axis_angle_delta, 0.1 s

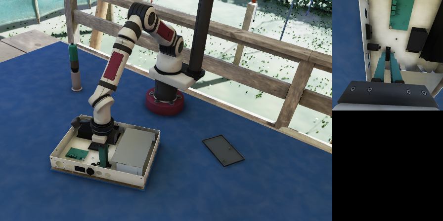R 448 49 30, 0 0 -100, -93 -37 0, 12. Camera 969 546 768, -71 -39 -58, -54 84 9

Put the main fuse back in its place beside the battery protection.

position: 0.0 -0.2 1.6; gripper: 0.0
